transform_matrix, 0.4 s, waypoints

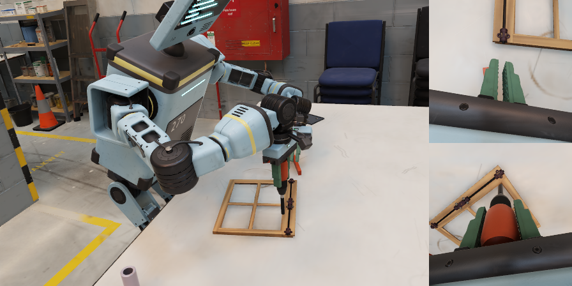R 506 -193 193, 0 1 -100, -21 -98 -1, 38. L 453 163 66, 5 -65 -76, -100 -8 0, 8. Base. Camera 775 -1096 755, -41 81 -42, 91 41 -11
right matrix: 0.979 -0.205 -0.002 0.506 -0.205 -0.979 0.006 -0.193 -0.003 -0.006 -1.000 0.193; gripper: 0.038
left matrix: 0.060 -0.997 0.051 0.453 -0.755 -0.079 -0.651 0.163 0.653 0.001 -0.757 0.066; gripper: 0.008
base: 0.000 0.000 0.000

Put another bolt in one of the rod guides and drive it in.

right matrix: 0.979 -0.205 -0.002 0.506 -0.205 -0.979 0.006 -0.194 -0.003 -0.005 -1.000 0.194; gripper: 0.000
left matrix: -0.078 -0.996 -0.043 0.447 -0.880 0.089 -0.467 0.313 0.469 0.001 -0.883 0.066; gripper: 0.009
